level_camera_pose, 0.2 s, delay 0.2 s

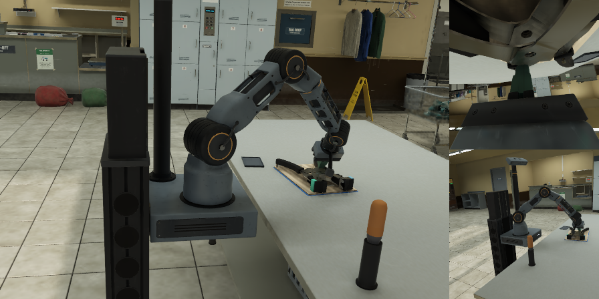R 379 502 1549, -8 77 64, -99 0 -13, 0. Base. Camera 567, 1 29 96, 100 -5 0
R595625637492577564401500487000 B500500500

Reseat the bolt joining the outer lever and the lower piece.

R595626637492577563401500487000
